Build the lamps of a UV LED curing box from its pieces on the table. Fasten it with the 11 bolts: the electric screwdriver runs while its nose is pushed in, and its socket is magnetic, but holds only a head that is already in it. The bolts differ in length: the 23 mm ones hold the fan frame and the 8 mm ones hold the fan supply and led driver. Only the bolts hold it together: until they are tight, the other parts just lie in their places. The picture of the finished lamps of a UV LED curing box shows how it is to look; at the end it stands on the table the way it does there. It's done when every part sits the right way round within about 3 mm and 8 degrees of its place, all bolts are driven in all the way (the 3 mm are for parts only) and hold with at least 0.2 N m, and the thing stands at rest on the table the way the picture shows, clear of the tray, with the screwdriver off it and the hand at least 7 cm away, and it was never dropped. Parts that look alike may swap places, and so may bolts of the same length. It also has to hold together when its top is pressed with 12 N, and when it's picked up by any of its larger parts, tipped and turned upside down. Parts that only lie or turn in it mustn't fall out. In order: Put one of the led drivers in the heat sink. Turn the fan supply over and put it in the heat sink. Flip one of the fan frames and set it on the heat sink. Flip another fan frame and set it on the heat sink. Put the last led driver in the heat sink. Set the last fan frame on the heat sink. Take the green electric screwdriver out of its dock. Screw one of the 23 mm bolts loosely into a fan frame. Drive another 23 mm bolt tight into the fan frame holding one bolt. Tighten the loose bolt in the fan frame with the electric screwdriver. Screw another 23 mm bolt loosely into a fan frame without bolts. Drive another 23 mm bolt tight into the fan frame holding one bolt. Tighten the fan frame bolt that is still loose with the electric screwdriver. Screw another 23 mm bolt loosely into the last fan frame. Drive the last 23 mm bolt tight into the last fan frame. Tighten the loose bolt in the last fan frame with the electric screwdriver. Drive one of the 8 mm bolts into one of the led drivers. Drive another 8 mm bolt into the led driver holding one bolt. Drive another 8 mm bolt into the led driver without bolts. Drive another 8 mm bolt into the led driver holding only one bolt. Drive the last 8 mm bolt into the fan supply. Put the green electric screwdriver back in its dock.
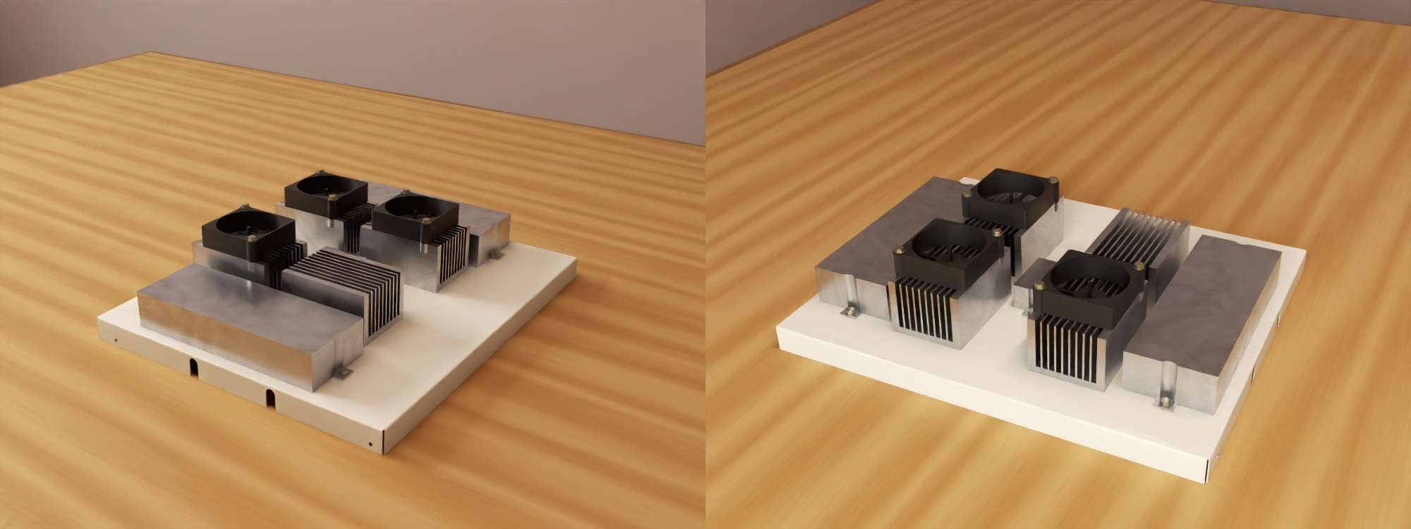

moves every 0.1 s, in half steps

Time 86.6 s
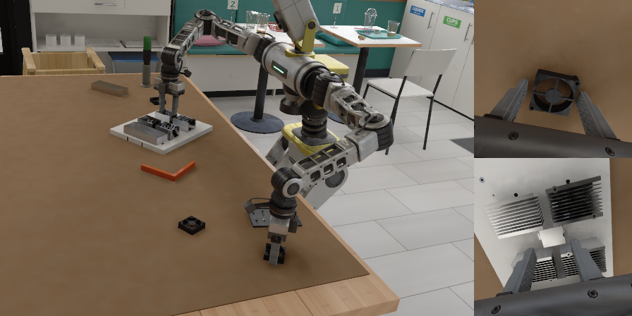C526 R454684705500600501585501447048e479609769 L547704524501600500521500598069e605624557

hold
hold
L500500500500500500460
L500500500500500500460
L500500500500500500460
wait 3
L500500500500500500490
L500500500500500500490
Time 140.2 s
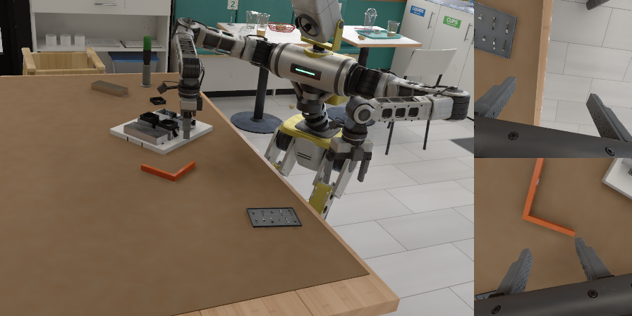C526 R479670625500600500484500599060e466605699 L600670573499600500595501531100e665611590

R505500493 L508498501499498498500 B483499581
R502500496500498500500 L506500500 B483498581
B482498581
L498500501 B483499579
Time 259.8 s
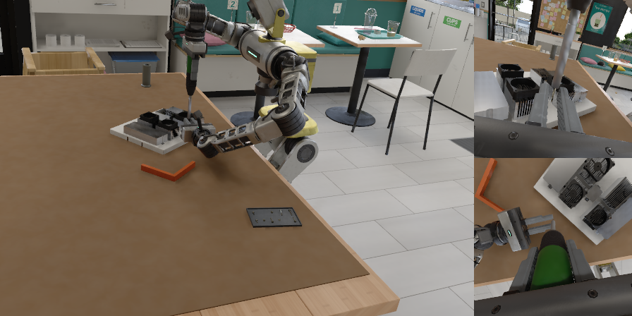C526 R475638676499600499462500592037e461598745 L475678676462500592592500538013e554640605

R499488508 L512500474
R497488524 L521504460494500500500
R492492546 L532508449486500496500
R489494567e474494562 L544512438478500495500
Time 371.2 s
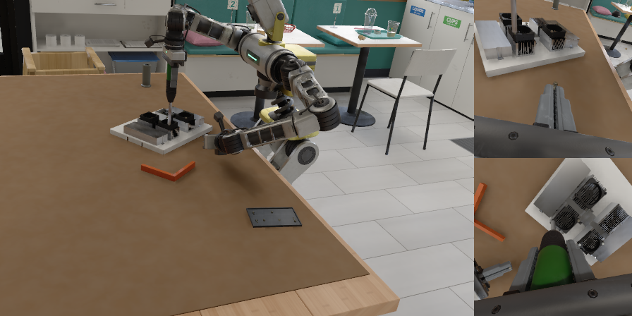C526 R458647679498600500462500592037e457602751 L494684656465535587593502537002e578633604

L432480574532498512500
L436480573533498511500e431538499
L440480568532498509500
L451484553526498509500
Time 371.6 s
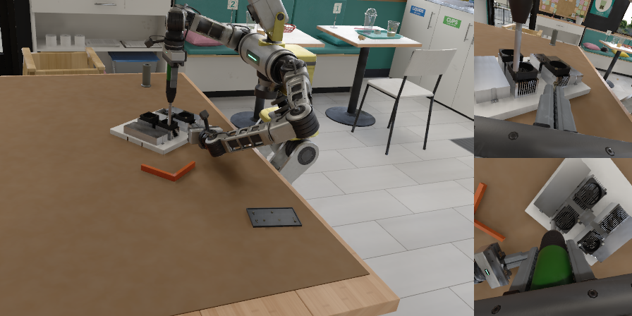C526 R458648679499600500462500592037e457603751 L482680670462512592593501538002e562641604

L466488537517498507500
L480494520510500505500
L494498508504500502500
hold
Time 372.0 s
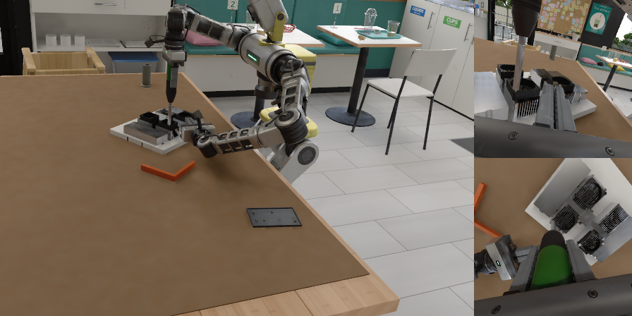C526 R458648679499600500462500592037e457603751 L475678677462500592592500538002e557646605

hold
hold
hold
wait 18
R499506498
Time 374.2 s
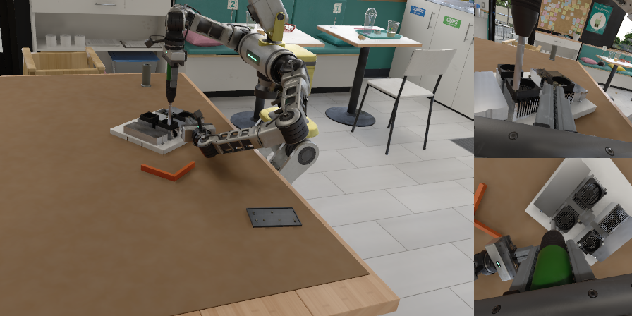C526 R458648679499600500462500592037e457603751 L475678677461500592592500539002e557646605

R499508498
R500510500
R500510500
hold
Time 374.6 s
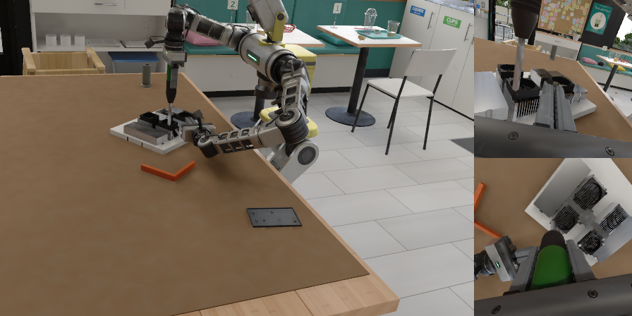C526 R458648679498600500462500592037e457603751 L475678677461500592592500539002e557646605

hold
hold
R500508500
hold
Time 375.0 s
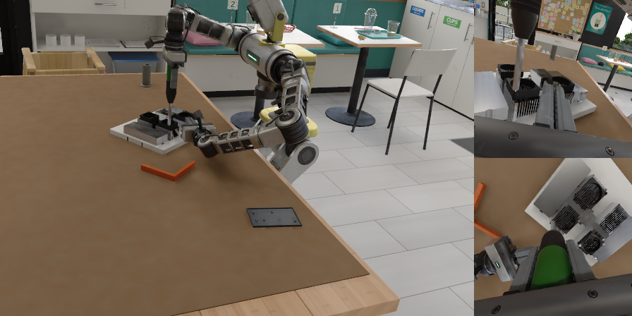C526 R458648679498600500462500592037e457603751 L475678677461500592592500539002e557646605

hold
R499508498
hold
R500508500
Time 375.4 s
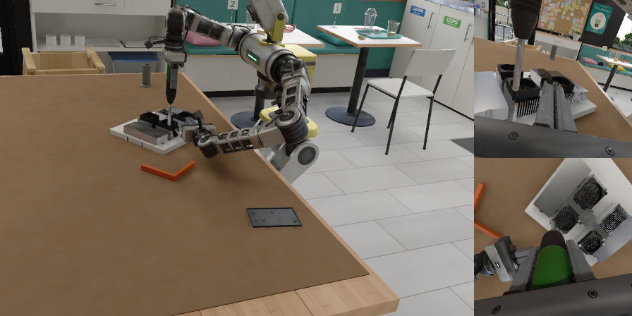C526 R458648679499600500462500592037e457603751 L475678677461500592592500539002e557646605

hold
hold
hold
R500508500
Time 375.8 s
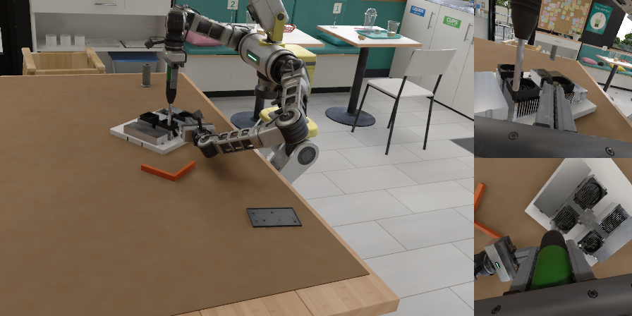C526 R458648679498600500462500592037e457603751 L475678677461500592592500539002e557646605

hold
hold
R497508500
hold
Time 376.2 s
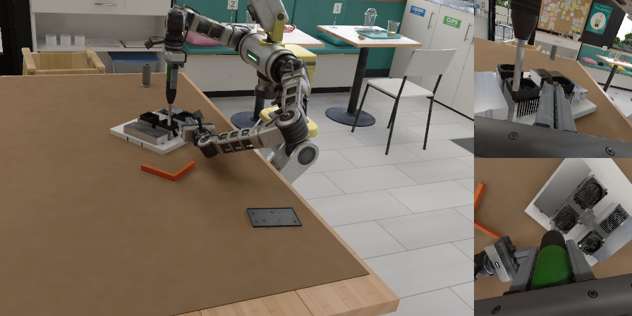C526 R458649679499600500462500592037e457603751 L475678677461500592592500539002e557646605

R500508500
hold
hold
hold
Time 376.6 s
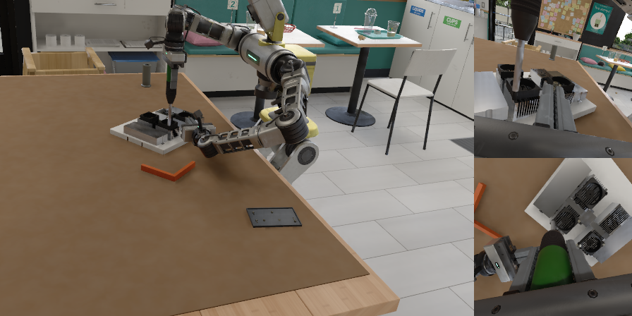C526 R458649679498600500462500592037e457603751 L475678677461500592592500539002e557646605

hold
hold
hold
hold
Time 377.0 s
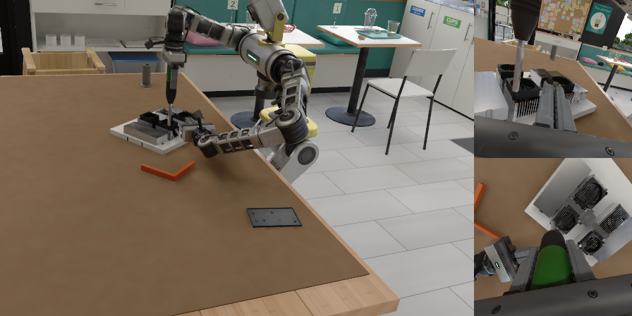C526 R458649679499600500462500592037e457603751 L475678677461500592592500539002e557646605

hold
hold
hold
hold
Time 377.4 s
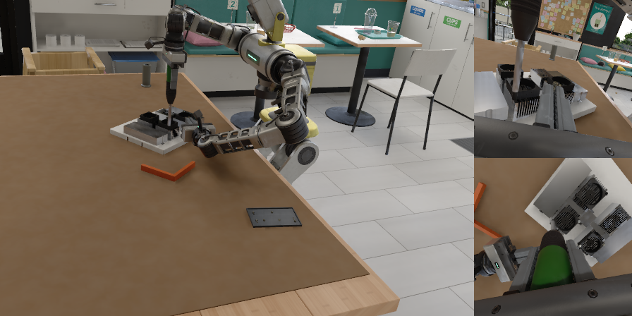C526 R458649679498600500461500592037e457603751 L475678677461500592592500539002e557646605

hold
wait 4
R500508500
hold
hold
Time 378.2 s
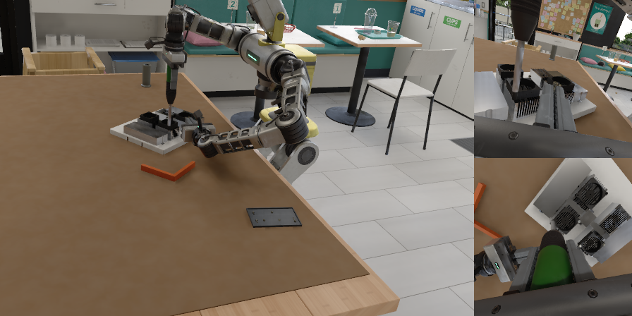C526 R458649679498600499462500592037e457603751 L475678677461500592592500539002e557646605

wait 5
R500506500
R500502500
R500498500
R500492500
R498486504
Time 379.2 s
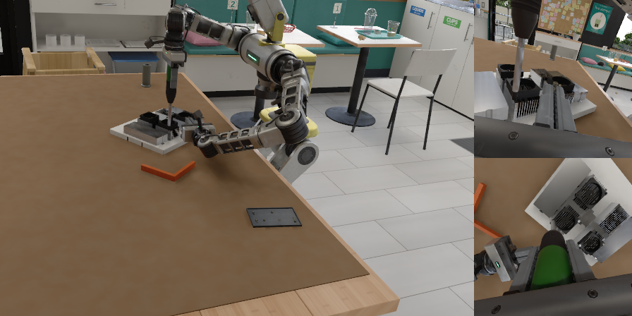C526 R458648679499600500462500592037e457603751 L475678677461500592592500539002e557646605

R496480517
R490476535
R488482550
R487490556
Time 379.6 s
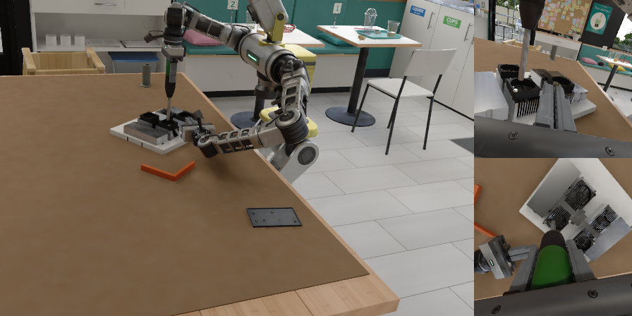C526 R456645685498600500462500592037e455601758 L475678677461500592592500539002e557646605

R490496553
R493500541
R494502524
R496502511
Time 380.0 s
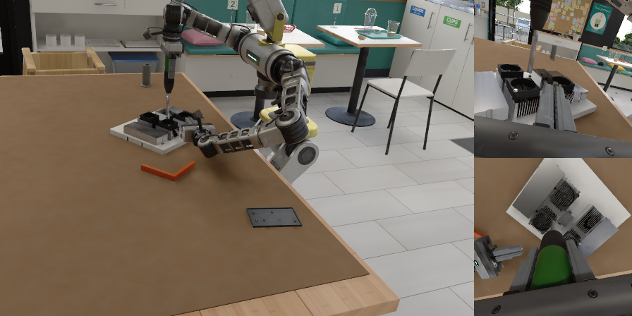C526 R454645695498600499462500592037e452602767 L475678677461500592592500539002e557646605

hold
hold
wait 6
R501500502
R503502500
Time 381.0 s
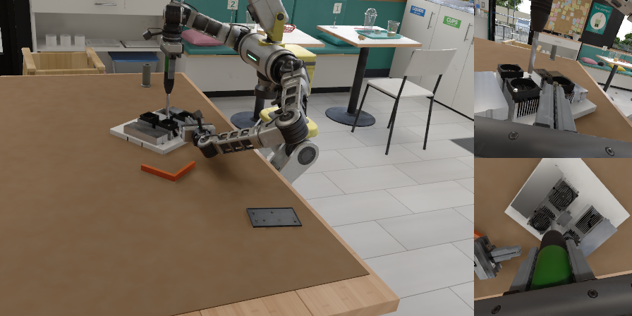C526 R454645696498600500462500592037e452602767 L475678677461500592592500539002e557646605

R500506500
R500508500
R501510502
R501510502
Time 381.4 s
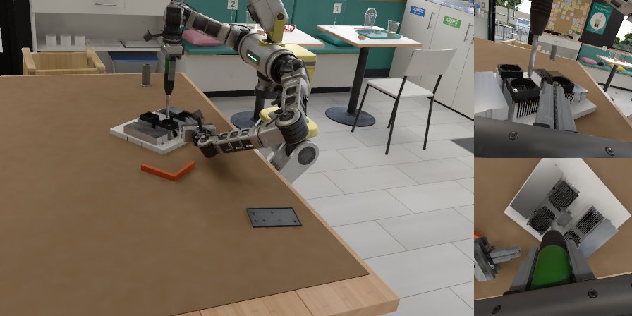C526 R454647696498600499462500592037e452603767 L475678677461500592592500539002e557646605

R500512500
R500514500e500502503
hold
hold
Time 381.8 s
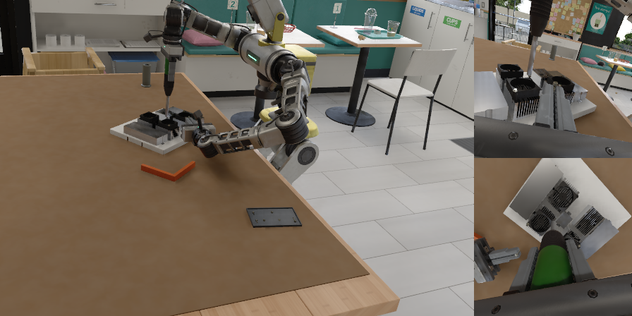C526 R454648696497600500462499592037e452603768 L475678677461500592592500539002e557646605

R502510499500498497500
hold
R496512501
hold
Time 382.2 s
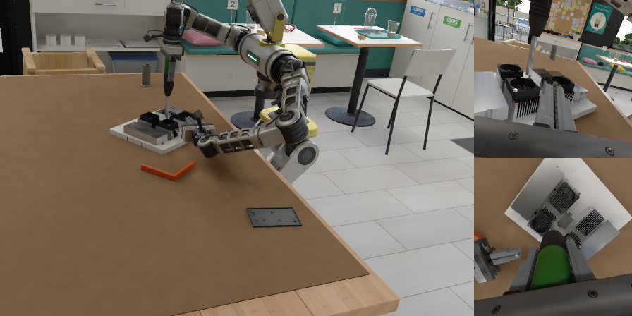C526 R454648696497600498461500592037e452603768 L475678677461500592592500539002e557646605

hold
R505514496499500496500
hold
hold
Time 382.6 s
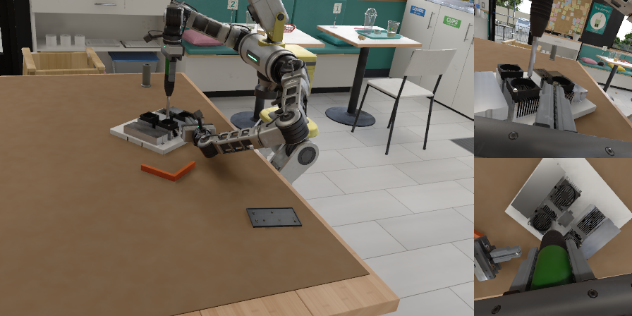C526 R454648695498600498461501592037e452603768 L475678677461500592592500539002e557646605

R497514503
hold
hold
hold
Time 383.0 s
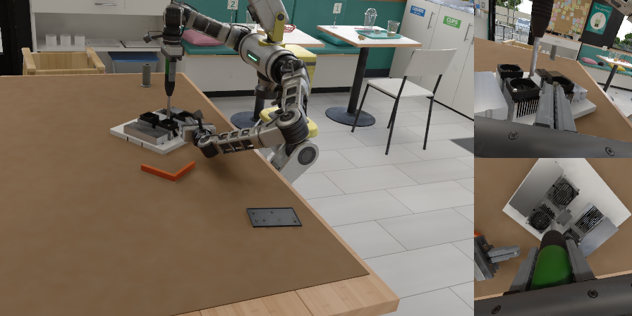C526 R454648696500600499461500592037e452603767 L475678677461500592592500539002e557646605

hold
hold
hold
R505516496
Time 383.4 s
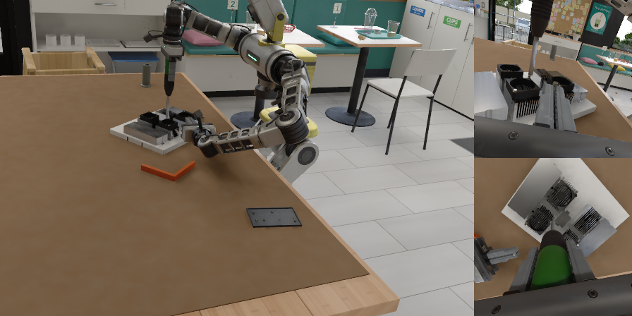C526 R454648696499600501461499592037e452603767 L475678677461500592592500539002e557646605

hold
hold
hold
R501518502
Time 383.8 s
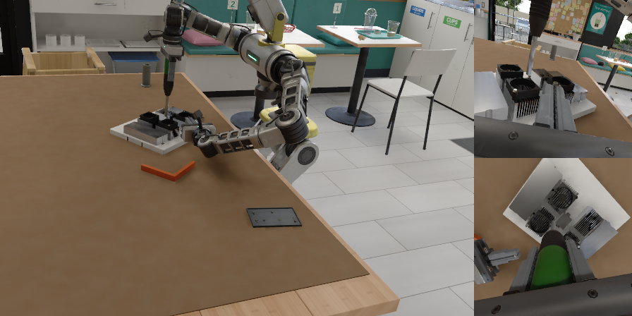C526 R453648696497600500462499592037e452603768 L475678677461500592592500539002e557646605

hold
hold
hold
hold
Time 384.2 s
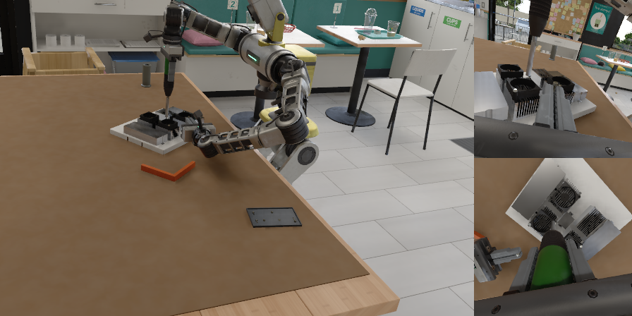C526 R453648696497600498462500592037e452603768 L475678677461500592592500539002e557646605

hold
hold
hold
hold
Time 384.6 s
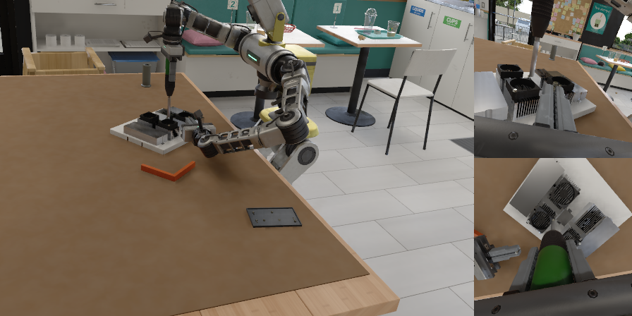C526 R454648695499600499461501592037e452603767 L475678677461500592592500539002e557646605

hold
hold
hold
R505516496
